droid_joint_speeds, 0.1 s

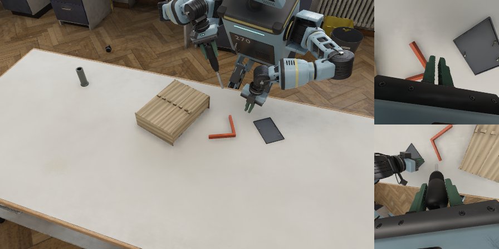R joints 135 22 -70 85 110 -93 46, 514 -21 346, 1 41 -91, 41 -84 -37, 36. L joints 136 45 -110 112 96 -69 65, 492 185 100, 6 -12 -99, 0 99 -12, 8. Torso joints 345. Base. Camera 1453 501 1107, -54 -38 -75, -56 83 -2

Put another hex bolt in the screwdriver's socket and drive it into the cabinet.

[-0.02, 0.01, 0.03, 0.02, 0.01, 0.03, -0.04, 1.00, -0.01, 0.51, -0.08, 0.18, -0.14, -0.24, -0.77, 0.91, 0.000, 0.000, 0.000, 0.00]
